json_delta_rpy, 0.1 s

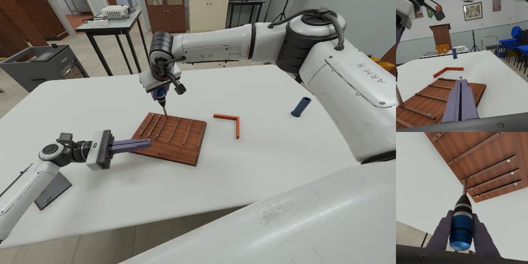R 657 -36 159, 56 14 -82, -31 95 -5, 37. L 460 51 104, -8 -99 -13, -100 8 0, 2. Base. Head -20 50. Camera 142 -26 491, 60 -22 -77, -34 -94 0

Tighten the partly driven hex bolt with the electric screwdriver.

{"right": {"position": {"x": -6.2, "y": 3.7, "z": -1.0}, "rotation": {"roll": -1.9, "pitch": -2.9, "yaw": 0.0}, "grip": 0.21}, "left": {"grip": 0.00}}
